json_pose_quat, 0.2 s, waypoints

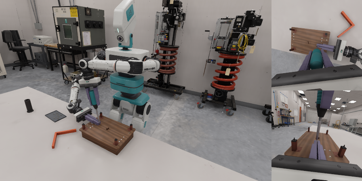R 454 30 78, 3 99 -12, 100 -3 0, 2. L 450 11 220, 2 21 -98, 25 -95 -20, 37. Base. Camera 1070 628 687, -81 -42 -40, -48 88 4
{"right": {"position": [0.454, 0.030, 0.078], "rotation": [0.463, -0.534, -0.522, -0.477], "gripper": 0.002}, "left": {"position": [0.450, 0.011, 0.220], "rotation": [0.103, -0.986, -0.127, -0.022], "gripper": 0.037}, "base": [0.000, 0.000, 0.000]}

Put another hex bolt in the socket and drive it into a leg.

{"right": {"position": [0.454, 0.030, 0.066], "rotation": [0.455, -0.544, -0.527, -0.468], "gripper": 0.003}, "left": {"position": [0.452, 0.008, 0.215], "rotation": [0.118, -0.985, -0.126, -0.024], "gripper": 0.000}}
